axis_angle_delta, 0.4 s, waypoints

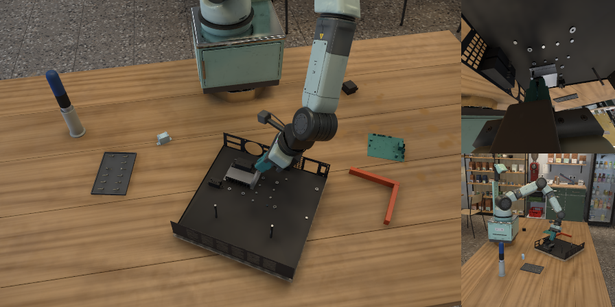R 423 -2 80, -27 -42 -87, 84 -54 0, 6. Camera 1050 -164 892, -64 8 -76, 15 99 -2

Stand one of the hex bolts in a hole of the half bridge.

position: -0.4 -0.4 -0.7; gripper: 0.4
